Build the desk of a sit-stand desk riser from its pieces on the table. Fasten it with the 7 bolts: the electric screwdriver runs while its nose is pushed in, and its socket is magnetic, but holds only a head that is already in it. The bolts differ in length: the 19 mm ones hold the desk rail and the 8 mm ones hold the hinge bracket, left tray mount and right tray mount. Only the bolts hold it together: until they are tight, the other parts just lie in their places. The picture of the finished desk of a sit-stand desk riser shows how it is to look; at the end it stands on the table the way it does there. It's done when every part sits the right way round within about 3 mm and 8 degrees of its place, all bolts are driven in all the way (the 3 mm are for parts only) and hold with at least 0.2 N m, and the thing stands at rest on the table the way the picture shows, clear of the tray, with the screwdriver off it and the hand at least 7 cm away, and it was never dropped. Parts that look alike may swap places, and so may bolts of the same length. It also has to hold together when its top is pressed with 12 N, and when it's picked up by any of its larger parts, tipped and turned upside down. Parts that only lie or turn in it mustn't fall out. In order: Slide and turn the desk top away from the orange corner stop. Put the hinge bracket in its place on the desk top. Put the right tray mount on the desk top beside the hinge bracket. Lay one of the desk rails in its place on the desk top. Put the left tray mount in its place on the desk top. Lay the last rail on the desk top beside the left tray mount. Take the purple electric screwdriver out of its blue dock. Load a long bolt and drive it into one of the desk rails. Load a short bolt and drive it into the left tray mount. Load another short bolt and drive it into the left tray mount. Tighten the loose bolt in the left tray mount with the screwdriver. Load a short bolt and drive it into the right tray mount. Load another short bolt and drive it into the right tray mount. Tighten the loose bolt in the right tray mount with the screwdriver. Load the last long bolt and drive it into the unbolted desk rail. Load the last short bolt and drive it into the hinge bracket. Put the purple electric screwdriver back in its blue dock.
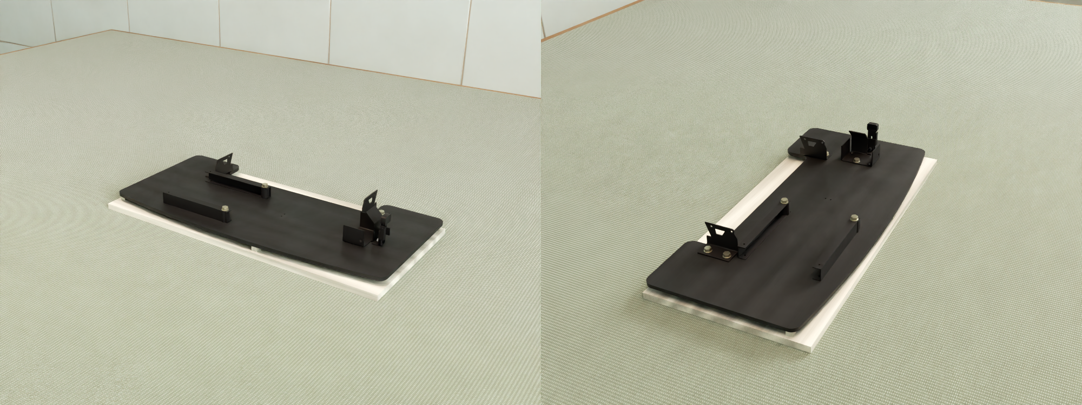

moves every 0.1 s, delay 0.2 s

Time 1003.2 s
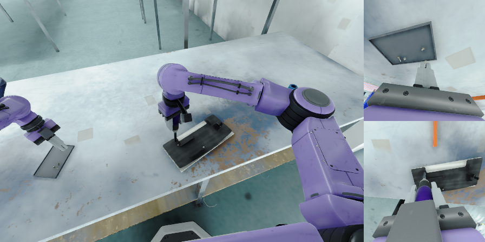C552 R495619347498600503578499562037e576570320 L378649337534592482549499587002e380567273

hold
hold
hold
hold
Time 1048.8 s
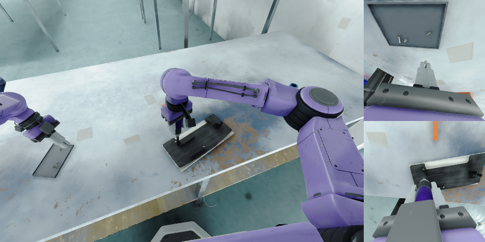C552 R498621344499600503578500562037e579569320 L385642336544589484523506597002e379562270

R499499499501500499500 L537497497486460490500
R498497497502500498500 L537498497485460490500
R495498493505500496500 L538498498485460490500
R493499490508500494500 L537498498485460490500e489500475
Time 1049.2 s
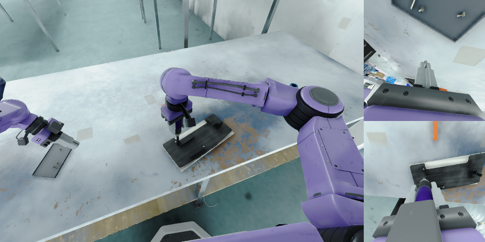C552 R498620344499600503578499562037e579568320 L397641335557582493482521596002e376560265

R492500488509500493500 L537499498484461491500
R492501488509500493500 L537499497482462491500
R492501488509500493500 L537499497480463490500
R491502488509500492500 L537498496478464490500
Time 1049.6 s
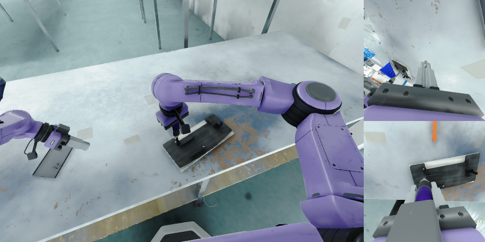C552 R496620341504599510578490562037e576565320 L407641335565576505451536579002e373560257

R491502488509500492500e477491501 L537498495476466490500
R491502488510500492500 L537499493474467489500
R491502488510500492500 L538499493473469489500
R491503489510500492500 L539499493471470488500
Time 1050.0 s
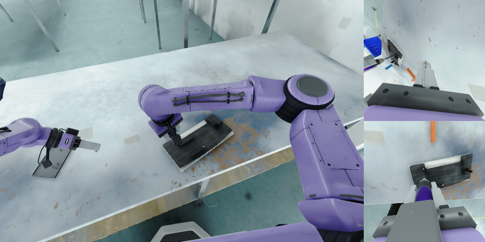C552 R493620337513597521577477560037e569561320 L418641333568572515431557544002e372558253

R491503489510500492500 L539499493470472487500
R492504489510500492500 L539499493468474487500
R491504489510500492500 L538499494467476486500
R493503491509500493500 L538498493466478485500
